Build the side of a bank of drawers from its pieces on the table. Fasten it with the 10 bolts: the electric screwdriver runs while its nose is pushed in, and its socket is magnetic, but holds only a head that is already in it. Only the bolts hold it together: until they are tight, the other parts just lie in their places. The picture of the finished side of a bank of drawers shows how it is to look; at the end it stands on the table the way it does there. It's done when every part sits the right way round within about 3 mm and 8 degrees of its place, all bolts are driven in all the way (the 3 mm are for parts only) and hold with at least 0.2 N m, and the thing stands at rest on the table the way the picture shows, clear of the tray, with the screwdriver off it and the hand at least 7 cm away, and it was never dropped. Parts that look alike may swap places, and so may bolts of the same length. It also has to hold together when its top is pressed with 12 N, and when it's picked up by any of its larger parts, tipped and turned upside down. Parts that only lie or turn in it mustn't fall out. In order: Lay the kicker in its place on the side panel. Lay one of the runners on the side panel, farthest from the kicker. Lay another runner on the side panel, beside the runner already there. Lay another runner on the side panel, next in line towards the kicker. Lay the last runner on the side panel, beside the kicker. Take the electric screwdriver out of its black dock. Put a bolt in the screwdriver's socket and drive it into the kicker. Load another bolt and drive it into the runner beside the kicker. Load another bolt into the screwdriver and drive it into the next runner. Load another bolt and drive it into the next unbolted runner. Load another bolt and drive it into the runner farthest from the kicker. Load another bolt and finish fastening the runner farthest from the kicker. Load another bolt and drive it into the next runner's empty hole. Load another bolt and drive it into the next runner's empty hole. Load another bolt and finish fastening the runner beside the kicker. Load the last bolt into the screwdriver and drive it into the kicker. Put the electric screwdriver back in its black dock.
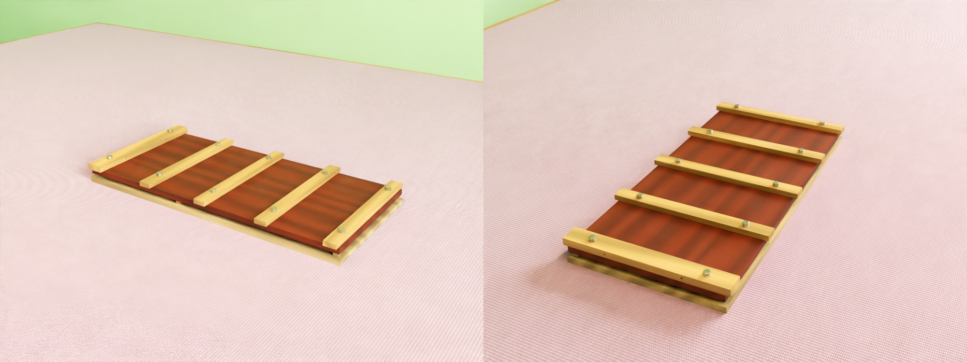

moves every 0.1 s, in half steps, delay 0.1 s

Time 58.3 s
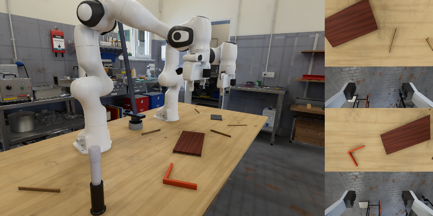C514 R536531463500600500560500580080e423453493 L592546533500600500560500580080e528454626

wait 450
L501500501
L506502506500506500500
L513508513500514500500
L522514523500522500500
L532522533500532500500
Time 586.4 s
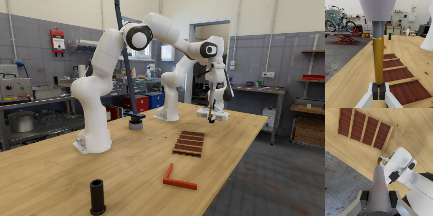C514 R575539539500600499499501600034e464472494 L574587538455513412411500545002e584487653

R500500500499582499500
R499498501499572499500
R500500500501542499500
hold
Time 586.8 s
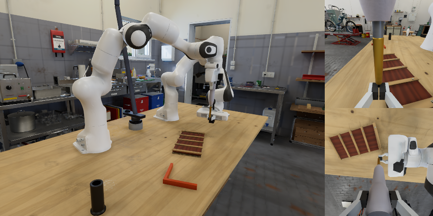C514 R574539538500600499556500583034e463471496 L574587538455513412411500545002e584486653

hold
hold
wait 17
L499500499500500500514
L499500499500500500512
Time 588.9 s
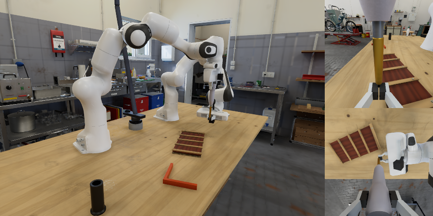C514 R574539538500600500560500580034e463471496 L574587538455513412411500545002e584486653

L500500500
R501498499500500500500
hold
R500498500
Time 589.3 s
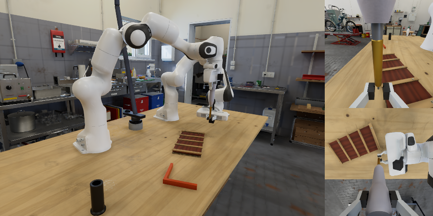C514 R575539538501600500560499580034e463471496 L574587538455513412411500545014e584487653

hold
hold
hold
hold
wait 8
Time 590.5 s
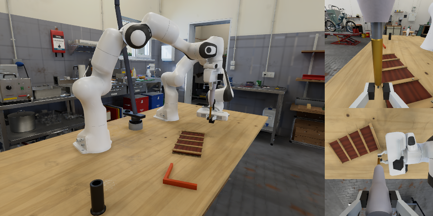C514 R575539538501600500560500580034e463471496 L574587538455513412411500545014e584487653

hold
hold
hold
hold
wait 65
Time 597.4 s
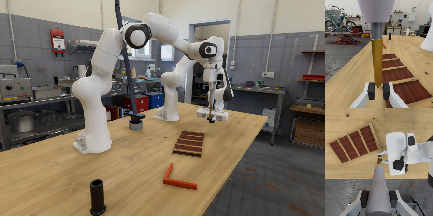C514 R575539538501600500560500580034e463471496 L574587538455513412411500545014e584487653

hold
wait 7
R499498499 L503500506
R496498496 L506498511
R490500487 L511496523503500497500
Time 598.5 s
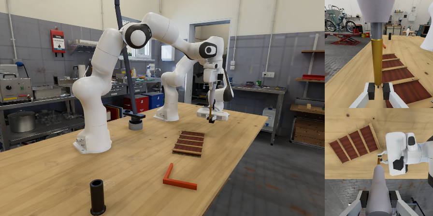C514 R575539538501600500560500580034e463471496 L574587539455513412411500545014e584486653

R483502477 L515494533504500496500
R469504463 L523494550509500494500
R452506451 L528492565511500492500
R441508440 L533490577514502489500e436440509
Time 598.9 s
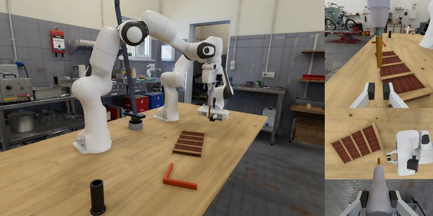C514 R571540534501600500560500580034e458467495 L577586546456518412411501545014e579481656

R434508433 L533490585517502486500
R429508430 L536492591523502483500
R427506431 L537494595526504481496
R429508430 L540496598526504481500
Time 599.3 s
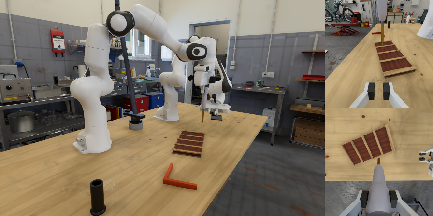C514 R557542520501600500560499580034e443459495 L585584564458533416411504546014e563467655

R430508428 L538500599526504481500
R433508428 L540502598526504481500
R433510431 L540504595526504481500
R430512431 L540508595527504482500
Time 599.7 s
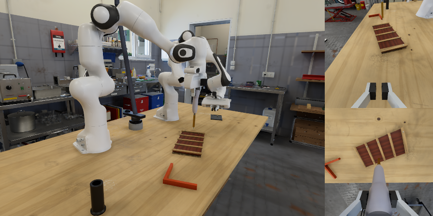C514 R542545505501600500560499580034e428454499 L593584585462554425413508549009e547458644

R430512434 L540512595529506481500
R434512436 L543516595529506481503
R440516438 L543516595529506481503
R452526451 L541518597527504482503
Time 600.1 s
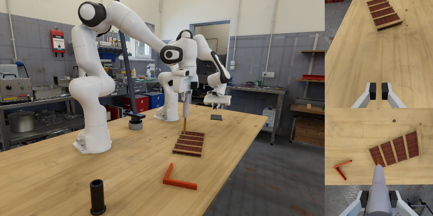C514 R529547492501600500560499580034e416453503 L600586603468570437416510553009e542456641

R468536464 L541520597529506481496
R482542481 L543526595530506482500e514506537
R494540494 L543528595530506482494
R500530500 L543530595527506482500
